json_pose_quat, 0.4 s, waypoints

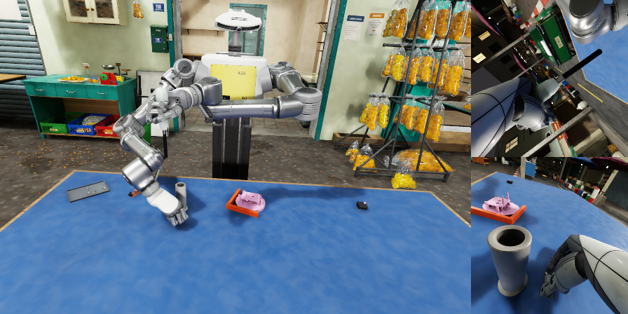R 634 -166 3, -28 13 -95, 53 85 -4, 0, tips 18 39 122, 19 62 123, 7 47 80, -11 43 71. L 727 -185 411, 99 -9 -10, 10 99 10, 0, tips 19 -51 133, 17 -65 134, 7 -41 79, -10 -36 73. Base. Camera 1391 39 628, -90 -1 -43, -3 100 5
{"right": {"position": [0.634, -0.166, 0.003], "rotation": [0.152, -0.274, -0.949, -0.024], "gripper": 0.000, "thumb": [0.018, 0.039, 0.122], "index": [0.019, 0.062, 0.123], "middle": [0.007, 0.047, 0.080], "ring": [-0.011, 0.043, 0.071]}, "left": {"position": [0.727, -0.185, 0.411], "rotation": [0.671, 0.070, 0.738, 0.004], "gripper": 0.000, "thumb": [0.019, -0.051, 0.133], "index": [0.017, -0.065, 0.134], "middle": [0.007, -0.041, 0.079], "ring": [-0.010, -0.036, 0.073]}, "base": [0.000, 0.000, 0.000]}

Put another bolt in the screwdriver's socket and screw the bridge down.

{"right": {"position": [0.634, -0.167, 0.000], "rotation": [0.153, -0.274, -0.949, -0.024], "gripper": 0.003, "index": [0.017, 0.068, 0.126], "middle": [0.007, 0.047, 0.079]}, "left": {"rotation": [0.669, 0.070, 0.740, 0.004], "thumb": [0.019, -0.054, 0.132], "index": [0.017, -0.063, 0.133], "middle": [0.007, -0.043, 0.074], "ring": [-0.010, -0.041, 0.066]}}
